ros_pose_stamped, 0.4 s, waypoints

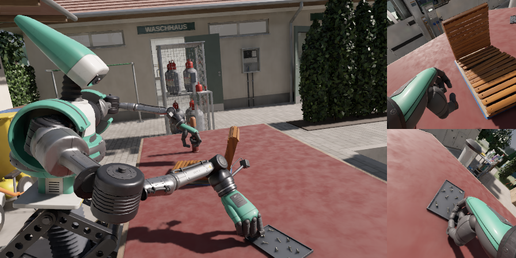R 573 -293 1, 11 4 -99, 40 -92 1, 0, tips 18 40 107, 19 53 109, 6 46 63, -10 43 56, -22 42 51. L 497 361 79, -8 -31 -95, -95 31 -2, 5, tips 18 -32 107, 18 -62 108, 6 -43 74, -10 -40 66, -21 -39 60. Base. Camera 361 -936 481, 11 97 -22, 99 -14 -9
right_pose: {position: {x: 0.5726, y: -0.2931, z: 0.0008}, orientation: {x: -0.978, y: -0.202, z: -0.055, w: 0.008}}
right_gripper: {position: 0.0000}
right_thumb: {thumb_x: 0.0177, thumb_y: 0.0395, thumb_z: 0.1067}
right_index: {index_x: 0.0194, index_y: 0.0528, index_z: 0.1088}
right_middle: {middle_x: 0.0064, middle_y: 0.0455, middle_z: 0.0626}
right_ring: {ring_x: -0.0101, ring_y: 0.0426, ring_z: 0.0559}
right_little: {little_x: -0.0220, little_y: 0.0418, little_z: 0.0510}
left_pose: {position: {x: 0.4968, y: 0.3613, z: 0.0787}, orientation: {x: 0.579, y: -0.799, z: 0.101, w: 0.125}}
left_gripper: {position: 0.0051}
left_thumb: {thumb_x: 0.0179, thumb_y: -0.0325, thumb_z: 0.1067}
left_index: {index_x: 0.0182, index_y: -0.0622, index_z: 0.1079}
left_middle: {middle_x: 0.0060, middle_y: -0.0430, middle_z: 0.0739}
left_ring: {ring_x: -0.0099, ring_y: -0.0402, ring_z: 0.0658}
left_little: {little_x: -0.0211, little_y: -0.0387, little_z: 0.0600}
base: {forward: 0.0000, left: 0.0000, turn_left: 0.000}

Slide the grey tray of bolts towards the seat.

right_pose: {position: {x: 0.5160, y: -0.2298, z: 0.0005}, orientation: {x: -0.978, y: -0.202, z: -0.053, w: 0.009}}
right_thumb: {thumb_x: 0.0190, thumb_y: 0.0503, thumb_z: 0.0997}
right_index: {index_x: 0.0211, index_y: 0.0408, index_z: 0.1007}
right_middle: {middle_x: 0.0065, middle_y: 0.0456, middle_z: 0.0625}
right_ring: {ring_x: -0.0102, ring_y: 0.0428, ring_z: 0.0556}
right_little: {little_x: -0.0213, little_y: 0.0419, little_z: 0.0515}
left_pose: {position: {x: 0.4967, y: 0.3615, z: 0.0789}, orientation: {x: 0.580, y: -0.799, z: 0.102, w: 0.125}}
left_gripper: {position: 0.0053}
left_thumb: {thumb_x: 0.0178, thumb_y: -0.0319, thumb_z: 0.1067}
left_index: {index_x: 0.0182, index_y: -0.0620, index_z: 0.1078}
left_middle: {middle_x: 0.0060, middle_y: -0.0434, middle_z: 0.0744}
left_little: {little_x: -0.0209, little_y: -0.0387, little_z: 0.0600}
base: {forward: 0.0000, left: 0.0001, turn_left: 0.000}
